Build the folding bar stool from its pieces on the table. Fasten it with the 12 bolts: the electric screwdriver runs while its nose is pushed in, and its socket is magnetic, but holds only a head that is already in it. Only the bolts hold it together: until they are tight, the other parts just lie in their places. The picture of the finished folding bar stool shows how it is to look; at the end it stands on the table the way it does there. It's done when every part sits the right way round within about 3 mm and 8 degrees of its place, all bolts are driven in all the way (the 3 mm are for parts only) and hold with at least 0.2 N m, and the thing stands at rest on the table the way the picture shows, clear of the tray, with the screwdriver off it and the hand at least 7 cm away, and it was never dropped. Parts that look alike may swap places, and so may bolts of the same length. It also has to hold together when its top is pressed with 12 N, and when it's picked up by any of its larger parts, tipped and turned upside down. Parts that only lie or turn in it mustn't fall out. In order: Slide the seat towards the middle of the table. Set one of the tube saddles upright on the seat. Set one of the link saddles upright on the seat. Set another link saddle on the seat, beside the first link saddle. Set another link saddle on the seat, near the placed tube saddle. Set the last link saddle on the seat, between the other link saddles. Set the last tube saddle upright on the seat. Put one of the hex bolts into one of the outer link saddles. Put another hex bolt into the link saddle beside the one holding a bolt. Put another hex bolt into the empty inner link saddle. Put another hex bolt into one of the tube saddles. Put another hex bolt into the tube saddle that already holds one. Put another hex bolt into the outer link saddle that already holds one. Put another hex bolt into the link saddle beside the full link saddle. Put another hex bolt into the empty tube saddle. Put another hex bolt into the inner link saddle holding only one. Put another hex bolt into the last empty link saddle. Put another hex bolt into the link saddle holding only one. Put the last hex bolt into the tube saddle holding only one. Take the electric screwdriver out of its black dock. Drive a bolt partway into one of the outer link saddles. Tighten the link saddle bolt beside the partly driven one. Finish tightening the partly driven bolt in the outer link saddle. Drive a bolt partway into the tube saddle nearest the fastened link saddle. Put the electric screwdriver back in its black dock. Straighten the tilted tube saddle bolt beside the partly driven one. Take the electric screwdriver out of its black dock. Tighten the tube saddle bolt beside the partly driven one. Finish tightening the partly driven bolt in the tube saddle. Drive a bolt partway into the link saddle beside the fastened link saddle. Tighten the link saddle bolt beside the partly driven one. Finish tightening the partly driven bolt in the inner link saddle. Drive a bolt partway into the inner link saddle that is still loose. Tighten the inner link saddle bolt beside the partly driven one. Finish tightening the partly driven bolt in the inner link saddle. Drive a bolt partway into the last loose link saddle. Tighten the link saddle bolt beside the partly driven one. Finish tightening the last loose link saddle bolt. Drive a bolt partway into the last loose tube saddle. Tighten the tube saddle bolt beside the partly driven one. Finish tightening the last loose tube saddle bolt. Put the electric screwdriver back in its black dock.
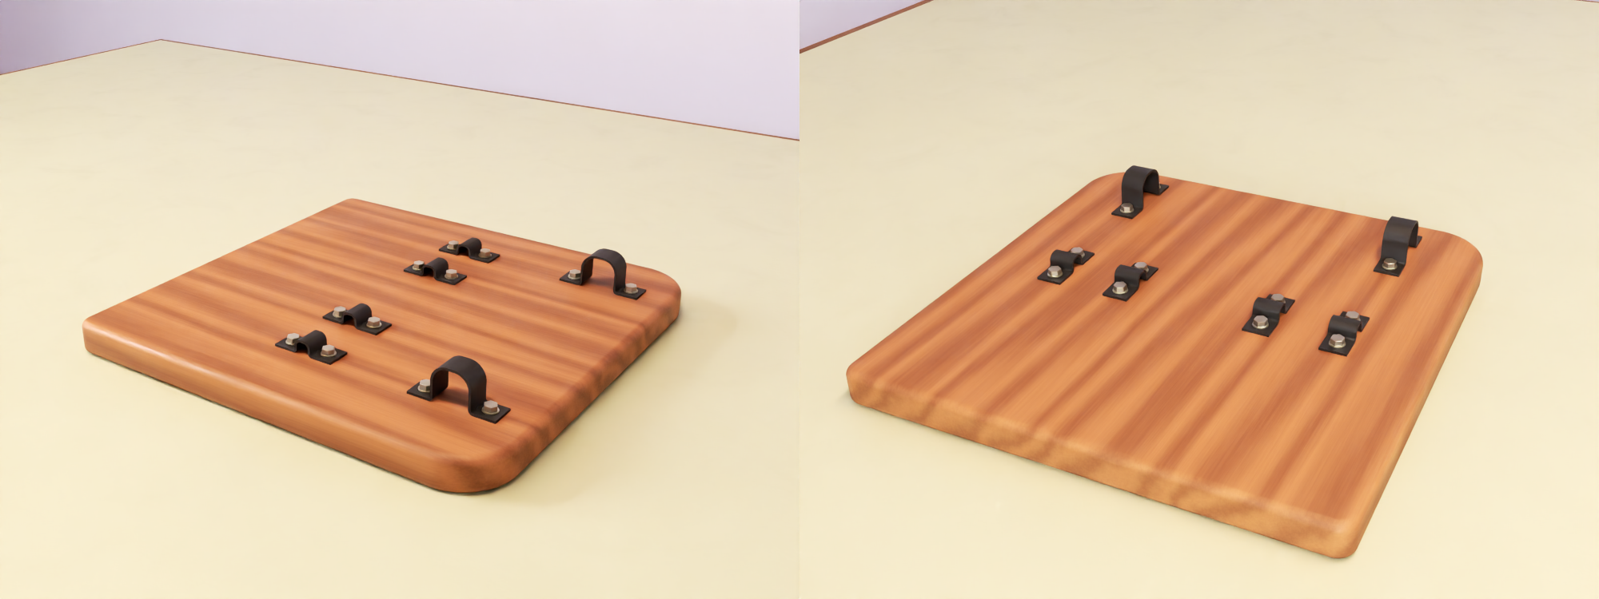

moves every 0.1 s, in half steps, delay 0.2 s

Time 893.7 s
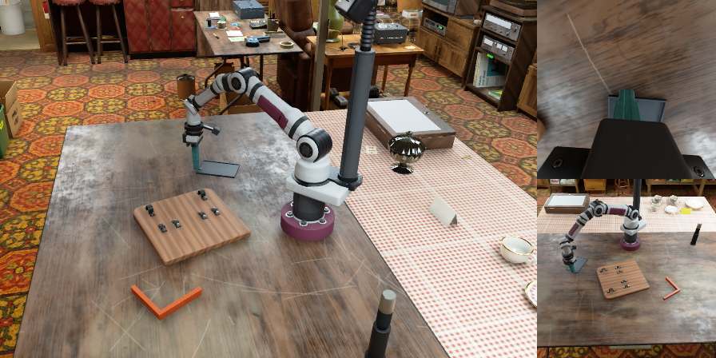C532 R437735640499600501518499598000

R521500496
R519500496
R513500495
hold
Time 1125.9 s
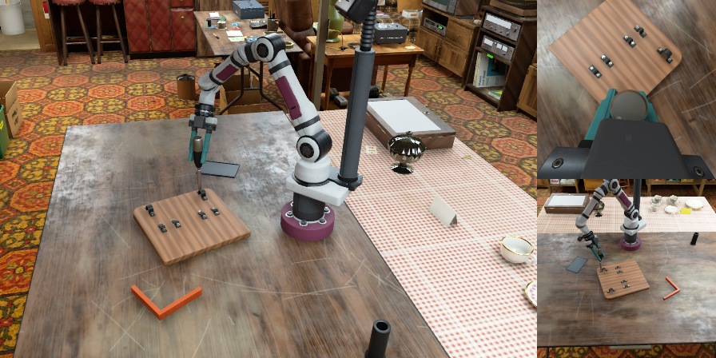C532 R445699587485587454404499528032

R495482503
R498488502
hold
hold
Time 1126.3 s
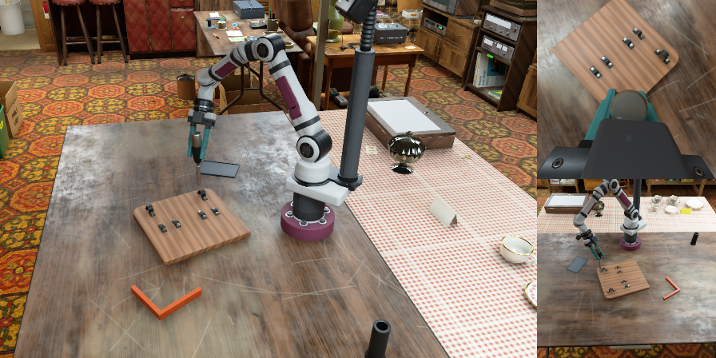C532 R444695588486587452404500529032

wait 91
R490492490502496502500
R473482474505492505500
R458472456507486508500
R450464438505482507500
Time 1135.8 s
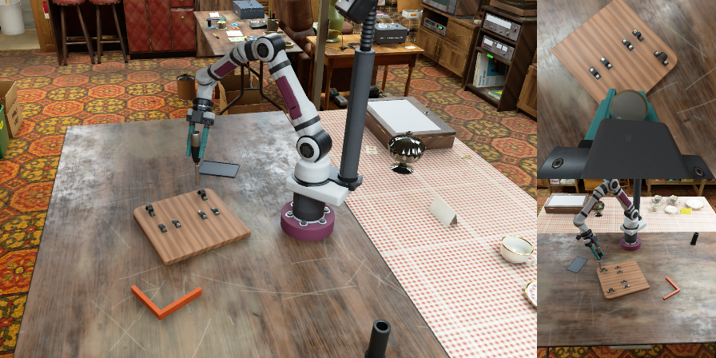C532 R443694587486587453404499527032

R449462425504480509500
R451462416502480511500
R456466412502480511500
R460470409500480508500
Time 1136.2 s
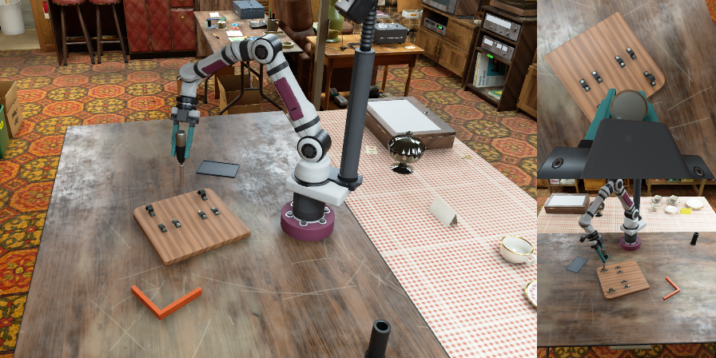C532 R432687573487589455401493513032

R467472407500480508500
R472472402500480508500
R479472399498480508500
R485474399499480506500
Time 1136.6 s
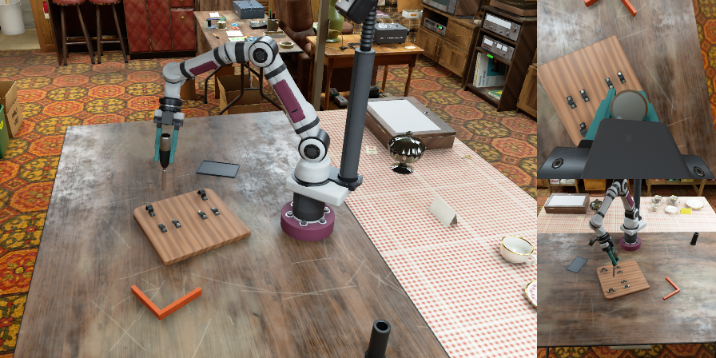C532 R425681554489589455401487498032

R492474398499480506500
R496476397497480505500
R500476396497480505500
R506476397497480505500
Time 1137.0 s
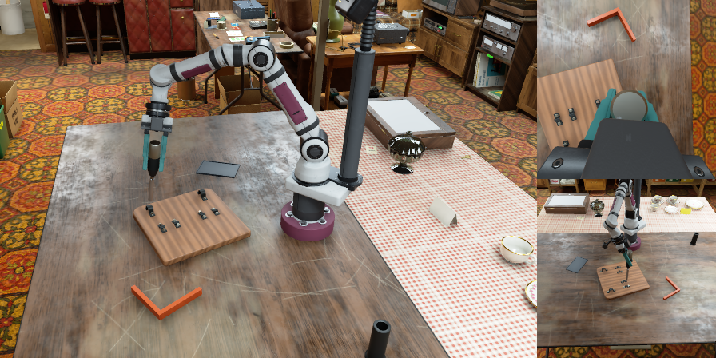C532 R422676533492589454403483484032

R514478399497482505500
R521480396495482503500
R527482397496480501500
R532484399496480501500
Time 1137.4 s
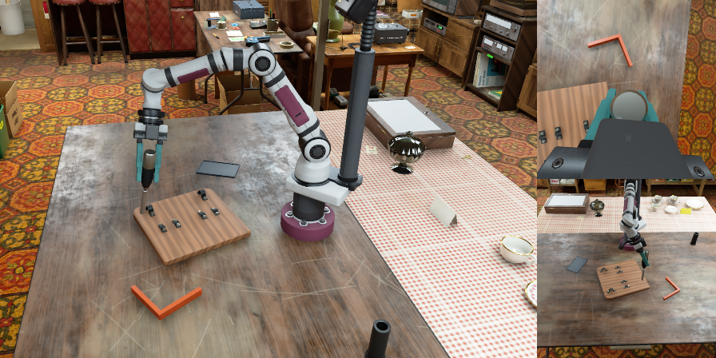C532 R424672511495588453407479471032

R538484400495482503500
R544484403498482502500
R549484406498480502500
R553486409496480499500
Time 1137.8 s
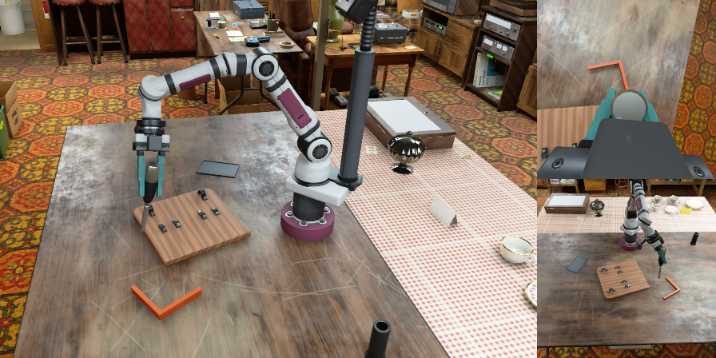C532 R431668490501587451412477459032

R556486412496482499500
R560486413496482499500
R565490416496482499500
R571494419498482498500
